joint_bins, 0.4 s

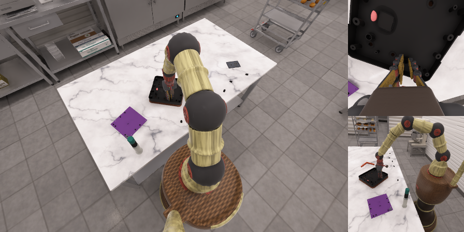R joints 25 31 42 74 0 32 -2, 579 -251 47, 0 0 -100, -39 -92 0, 14. Torso joints 269. Base. Camera 30 147 982, 38 -30 -88, -62 -78 0

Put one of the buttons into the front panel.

128 128 128 128 128 128 128 56 128 128 128 128
